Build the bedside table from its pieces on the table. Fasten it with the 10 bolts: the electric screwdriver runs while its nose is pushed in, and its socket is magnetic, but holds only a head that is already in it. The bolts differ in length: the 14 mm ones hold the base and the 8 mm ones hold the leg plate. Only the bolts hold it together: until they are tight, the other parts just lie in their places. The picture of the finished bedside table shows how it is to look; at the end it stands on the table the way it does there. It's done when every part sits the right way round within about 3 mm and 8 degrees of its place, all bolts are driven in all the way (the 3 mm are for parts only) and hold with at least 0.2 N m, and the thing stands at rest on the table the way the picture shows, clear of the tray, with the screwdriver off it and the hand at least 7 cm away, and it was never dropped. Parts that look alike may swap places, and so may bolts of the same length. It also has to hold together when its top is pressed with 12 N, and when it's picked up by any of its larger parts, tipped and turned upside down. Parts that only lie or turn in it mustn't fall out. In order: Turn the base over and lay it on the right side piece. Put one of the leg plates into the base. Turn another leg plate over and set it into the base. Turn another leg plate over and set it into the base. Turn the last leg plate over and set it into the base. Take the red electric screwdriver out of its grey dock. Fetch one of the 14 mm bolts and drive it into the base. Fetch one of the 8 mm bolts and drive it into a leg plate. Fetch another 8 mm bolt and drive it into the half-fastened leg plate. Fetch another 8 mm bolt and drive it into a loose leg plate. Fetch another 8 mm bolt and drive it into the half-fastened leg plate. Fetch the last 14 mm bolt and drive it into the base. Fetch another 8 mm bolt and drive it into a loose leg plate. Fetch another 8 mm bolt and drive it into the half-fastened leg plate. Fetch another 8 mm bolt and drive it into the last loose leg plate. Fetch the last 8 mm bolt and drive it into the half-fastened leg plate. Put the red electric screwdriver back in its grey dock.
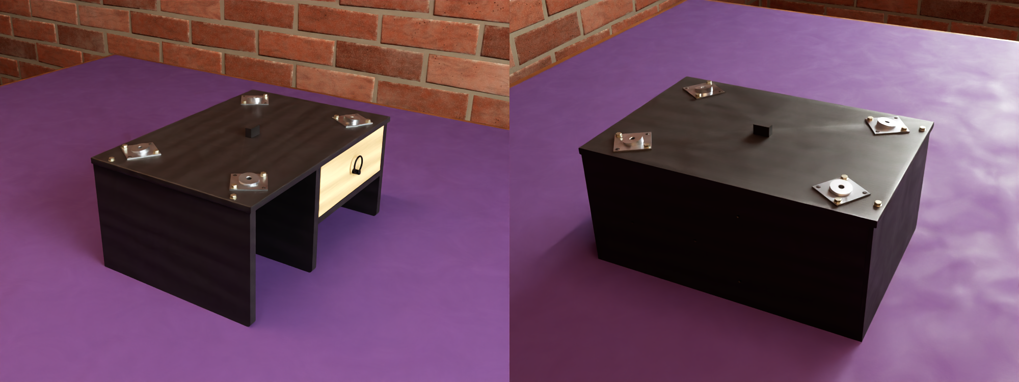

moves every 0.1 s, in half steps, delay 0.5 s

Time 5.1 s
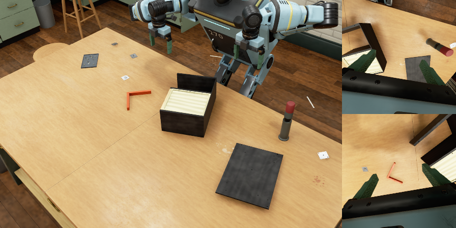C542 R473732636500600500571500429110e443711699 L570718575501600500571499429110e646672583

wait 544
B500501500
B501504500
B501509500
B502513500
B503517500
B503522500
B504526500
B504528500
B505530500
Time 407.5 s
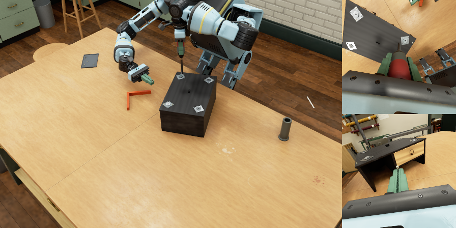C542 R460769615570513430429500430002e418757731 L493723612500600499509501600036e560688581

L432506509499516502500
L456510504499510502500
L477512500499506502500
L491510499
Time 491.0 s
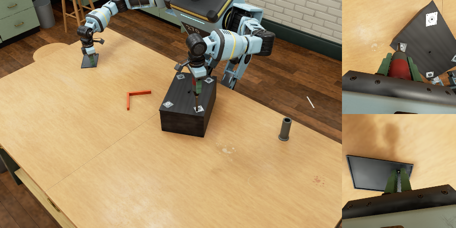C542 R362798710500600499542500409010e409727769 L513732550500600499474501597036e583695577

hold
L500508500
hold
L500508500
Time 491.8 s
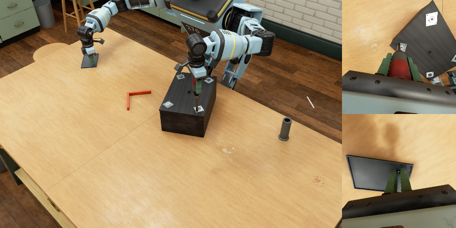C542 R362798710500600499542500409010e409727769 L513733550500600499474501597036e583695577

hold
hold
L497508501
hold
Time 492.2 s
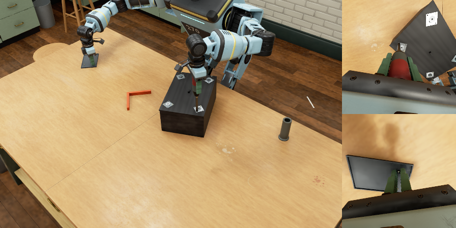C542 R362798710500600499542500409010e409727769 L513733550500600499474501597036e583696577

L500508500
hold
L502504501
L500502500
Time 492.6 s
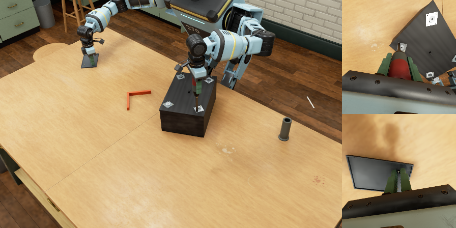C542 R362798710500600499542500409010e409727769 L513733550500600499474501597036e583696577

L500500500
L500500500
hold
hold
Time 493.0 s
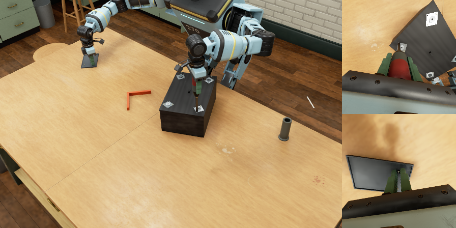C542 R362798710500600499542500409010e409727769 L513733550500600500473500596036e583696577

hold
hold
hold
hold
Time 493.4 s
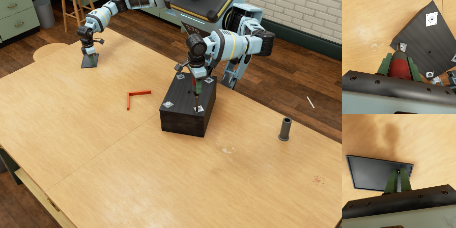C542 R362798710500600499542500409010e409727769 L513732550500600500474500597036e583695577

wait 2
L500500500
R498502499 L499494502
R495502497 L499486502
R493500496 L499470502
R490500497 L497454505e491476507
R490502497e495494488 L486460520500504500500
R493502496 L472470535500510500500
L454482554498516499500
R500502500500500500490 L442490570500518500500
L436494581500520500500
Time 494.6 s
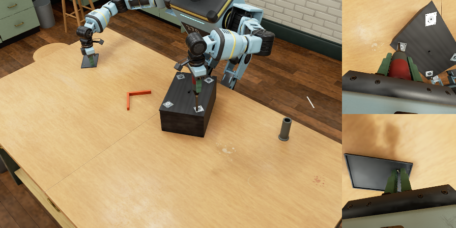C542 R361798709500600499542500409010e409728767 L513728551500600500474500597036e582693577

R500502500 L436496581500522500500e453484509
R500502500 L438498582502522501500
L439500580502522501500
L436500581500522500500
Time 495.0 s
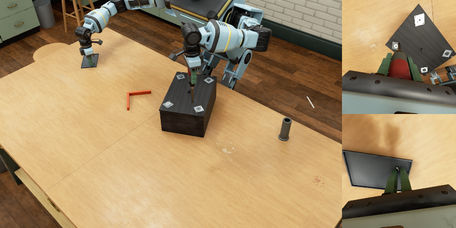C542 R359798708500600500542500409010e408727766 L506723560501600499483501599036e575690578

L433498581500522500500
L433496581500522500500e434484526
L434496580500522500500
L433496581500522500500
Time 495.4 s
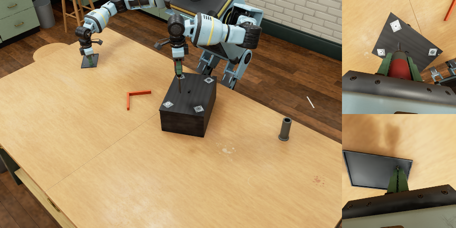C542 R359798709500600500542500409002e408727766 L492723578500600500499500600036e564687580

L433498581502520501500
L443502573501518503500
L456506558499516502500
L472510535500510500500
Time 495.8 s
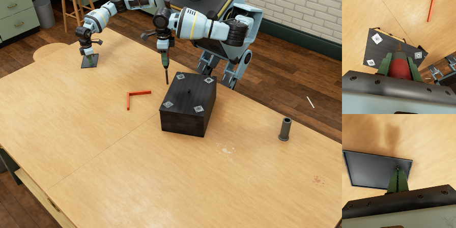C542 R359798709500600500542500409002e408727766 L477722595501600499516501599036e549684586

L485514517500504500500
L494512506
L498506503
hold
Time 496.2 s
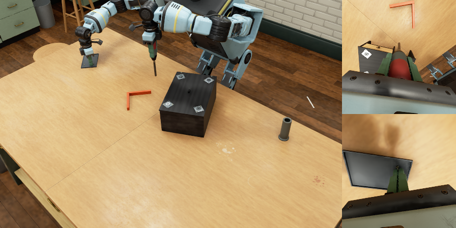C542 R359798709500600500542500409002e408727766 L464723612500600500531500595036e535684593

hold
hold
hold
hold
